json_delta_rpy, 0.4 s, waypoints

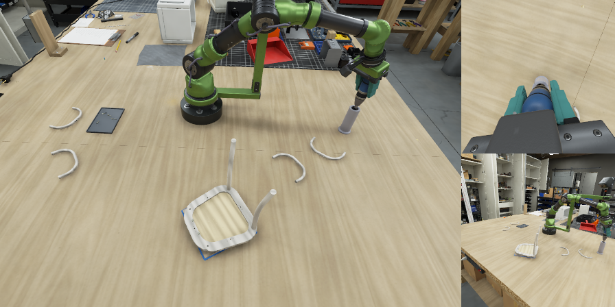R 81 578 186, -18 32 -93, 87 50 0, 39. Camera 835 110 656, -68 1 -73, -2 100 3

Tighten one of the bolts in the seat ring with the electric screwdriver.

{"arm": {"position": {"x": 7.0, "y": -9.0, "z": 83.6}, "rotation": {"roll": 0.2, "pitch": 0.4, "yaw": -0.9}, "grip": 0.31}}
